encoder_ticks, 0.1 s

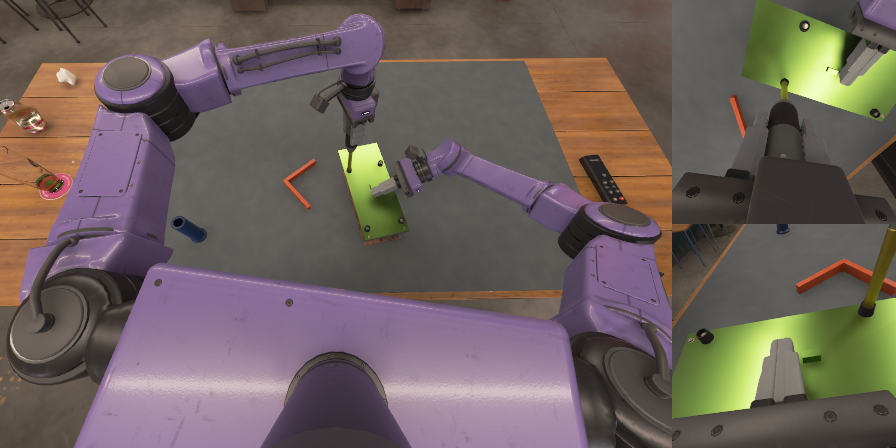R joints 66 39 83 76 126 73 -126, 463 -57 88, -33 81 -48, 92 38 0, 0. L joints 93 19 87 81 -54 -107 36, 535 29 235, 0 0 -100, -87 -50 0, 33. Torso joints 789. Base. Camera 105 8 718, 36 5 -93, 14 -99 0
2797,2487,2989,2911,3477,2875,613,0,3102,2262,3033,2975,1438,836,2462,33,789,0,0,2048

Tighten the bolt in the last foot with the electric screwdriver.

2796,2486,2985,2911,3474,2871,615,0,3115,2258,3037,2968,1458,821,2466,23,788,0,0,2048
